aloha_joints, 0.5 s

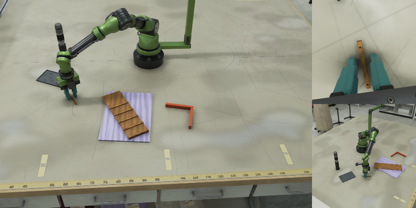R joints 25 54 -43 86 23 67 -128, 294 -393 13, 0 0 -100, -50 87 0, 26. Camera 1506 -97 1079, -73 7 -68, 8 100 2
[0.441, 0.941, -0.754, 1.500, 0.399, 1.162, -2.238, 0.27]

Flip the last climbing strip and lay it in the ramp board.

[0.430, 0.945, -0.750, 1.497, 0.403, 1.159, -2.224, 0.00]
